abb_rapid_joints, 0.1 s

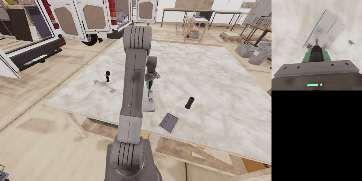R joints 16 45 75 0 60 -44, 576 -220 157, 0 -1 -100, -48 88 -1, 32. Torso joints 449. Base. Camera -86 -12 736, 73 -10 -68, -13 -99 0
MoveAbsJ [16.2,45.2,75.2,-0.4,59.5,-44.5], vmax, fine, tool0;
g_MoveTo 32.4;
Set_torso [448.5];
Set_base [0.0,0.0,0.0];

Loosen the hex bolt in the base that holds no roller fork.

MoveAbsJ [16.4,45.3,75.2,0.0,60.0,-74.3], vmax, fine, tool0;
g_MoveTo 0.0;
Set_base [0.1,0.2,0.0];
